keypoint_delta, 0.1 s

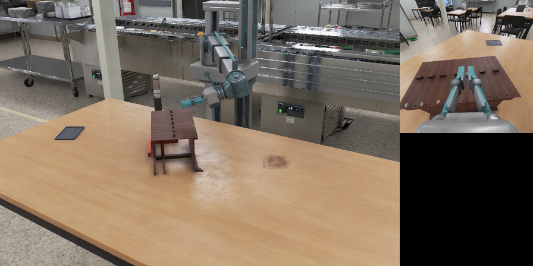R -73 536 1516, -96 28 -4, -4 1 100, 6. Base. Camera 763, -1 40 92, 100 3 0

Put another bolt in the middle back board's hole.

R549547488492448493490448480
